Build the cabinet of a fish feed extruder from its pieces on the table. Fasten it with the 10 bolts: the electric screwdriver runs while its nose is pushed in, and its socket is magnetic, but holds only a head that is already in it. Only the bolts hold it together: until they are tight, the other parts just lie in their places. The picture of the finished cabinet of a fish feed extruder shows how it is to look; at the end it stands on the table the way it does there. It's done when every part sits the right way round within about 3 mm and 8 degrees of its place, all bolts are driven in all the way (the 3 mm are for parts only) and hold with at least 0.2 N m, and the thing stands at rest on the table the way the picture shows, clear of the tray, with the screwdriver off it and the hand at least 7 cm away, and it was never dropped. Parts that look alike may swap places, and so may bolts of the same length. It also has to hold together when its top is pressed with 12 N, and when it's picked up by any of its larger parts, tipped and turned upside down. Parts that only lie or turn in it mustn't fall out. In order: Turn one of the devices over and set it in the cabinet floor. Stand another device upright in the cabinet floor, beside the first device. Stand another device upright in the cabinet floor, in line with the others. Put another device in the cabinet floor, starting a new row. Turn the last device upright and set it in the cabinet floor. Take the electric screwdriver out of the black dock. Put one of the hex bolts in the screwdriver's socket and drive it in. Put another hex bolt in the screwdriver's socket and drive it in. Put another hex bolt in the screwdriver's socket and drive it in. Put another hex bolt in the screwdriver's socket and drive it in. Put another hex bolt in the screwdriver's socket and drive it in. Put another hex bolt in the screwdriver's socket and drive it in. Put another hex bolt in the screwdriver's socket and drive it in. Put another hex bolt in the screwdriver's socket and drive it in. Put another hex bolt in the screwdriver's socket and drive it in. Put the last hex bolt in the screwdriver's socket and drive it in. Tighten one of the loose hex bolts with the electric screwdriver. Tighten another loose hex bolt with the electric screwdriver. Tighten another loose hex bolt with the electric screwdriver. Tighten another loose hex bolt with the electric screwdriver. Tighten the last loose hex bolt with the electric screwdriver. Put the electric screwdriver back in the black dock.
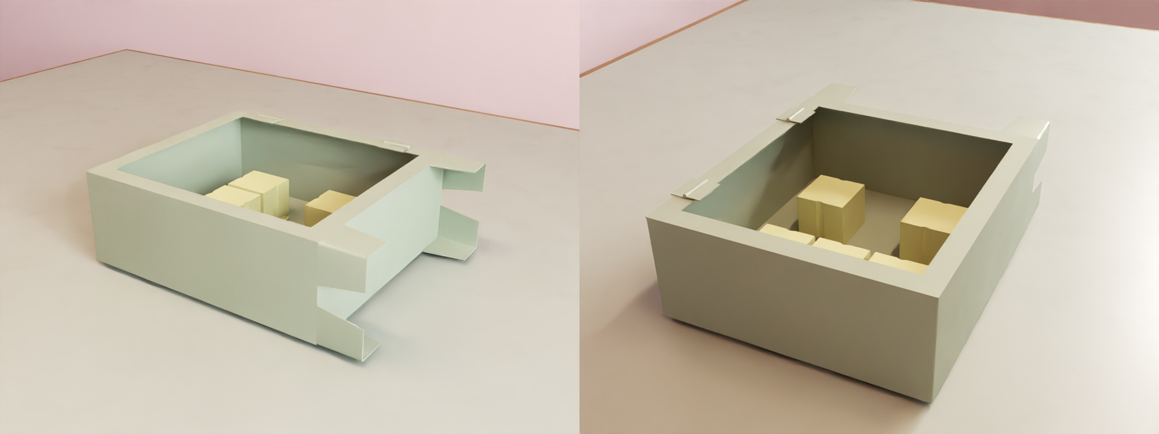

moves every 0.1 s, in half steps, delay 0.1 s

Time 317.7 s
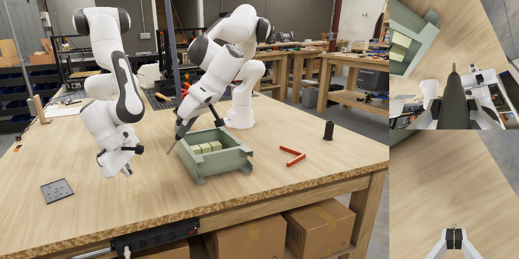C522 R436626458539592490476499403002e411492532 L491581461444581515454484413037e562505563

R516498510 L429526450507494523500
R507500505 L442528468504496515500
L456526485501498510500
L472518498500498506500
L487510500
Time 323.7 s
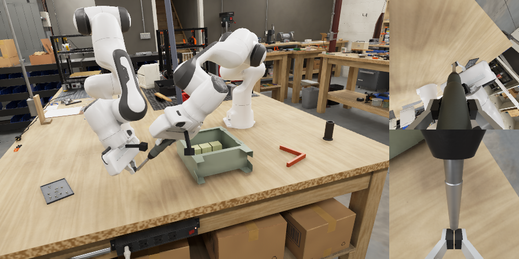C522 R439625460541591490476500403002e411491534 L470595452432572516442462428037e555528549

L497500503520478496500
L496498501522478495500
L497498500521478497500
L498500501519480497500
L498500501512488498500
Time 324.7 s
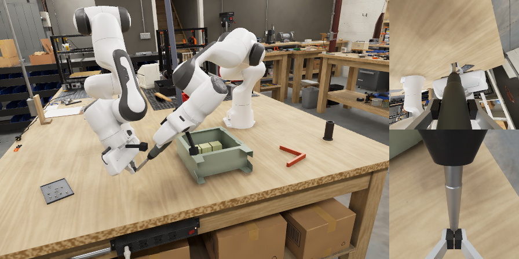C522 R439625460541591490476500403001e411491534 L469595453432572516460482410037e554527549

hold
hold
hold
hold
hold
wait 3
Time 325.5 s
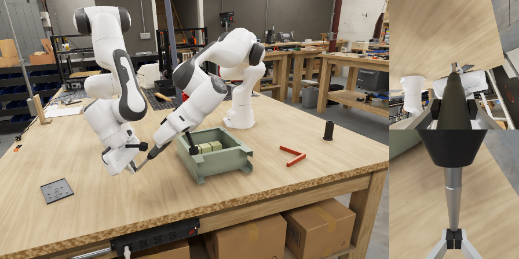C522 R439625460541591490476500403001e411491534 L469595453432572516460482410037e554527549

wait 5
R500500500500500500514
R500502500500500500508
hold
hold
hold
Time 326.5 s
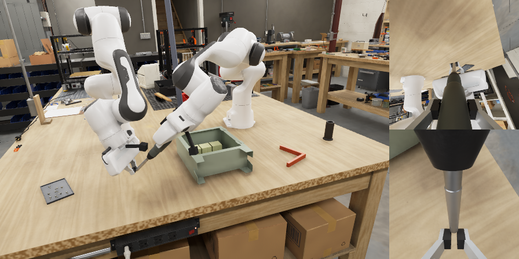C522 R439626460541591490476500403008e411491534 L469595453432572516460482410037e554527549

L506496498
L509490498
L517478499500500497500
L527468504498500491500
L530460514494500481500
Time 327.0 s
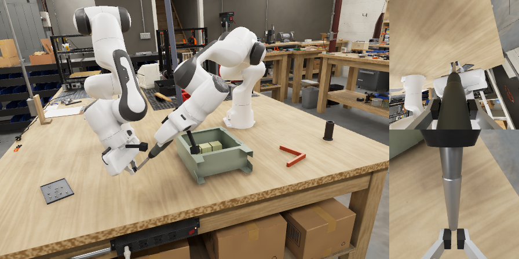C522 R439626460541591490476500403008e411491534 L471593453432572516460483410037e555526550

L526458530493500470500e485438544
R496500498 L518456543490502461500
R489500493501504502500 L519454550490502454500
R477502485505508503500 L527452556490500454500
R465502477510514505500 L529448565489500457500
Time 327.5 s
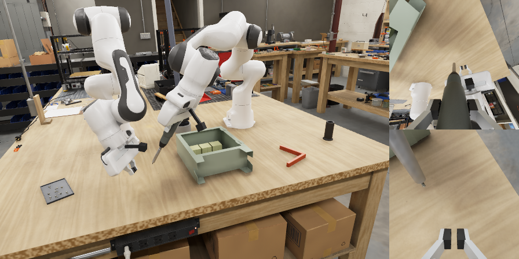C522 R438626460541591490475501403008e411491533 L478583461455589511456488411037e552511561

R447502469512520505500 L534448574490500461500
R434502462515526508500 L534450584494502468500
R421504460516530510500 L535456588496502477500
R415506462518534511500 L535464588497500481500
R406504470516534513500 L534476592500500487500
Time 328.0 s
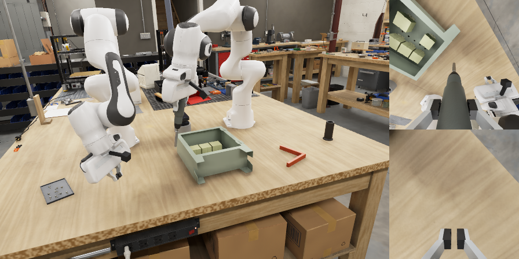C522 R424626451533594495457510411008e409493529 L486570481485599503453495412037e553494581

R399500480516534513500 L533484595501500492500
R397498487514534514500 L535494596499500490500
R396502492514536514500 L535502596498502488500
R398506500512534514500e496508485 L531518586500502487500
R397506509512534514500 L526536567500500487500
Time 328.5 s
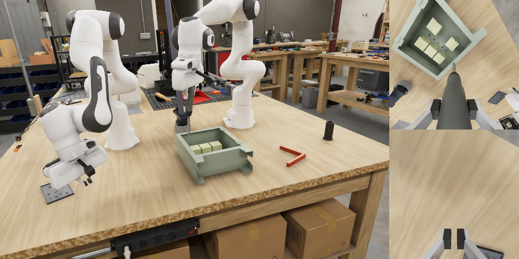C522 R398627446521598501429516431008e405495525 L495567505494600500453498412037e559484604

R401504516512534514500 L518554543
R399504520511536517500 L508566519
R402504530510536518500 L504566505
R407502542510536518500 L503558500
R414504550509536516500 L500538497499500498500
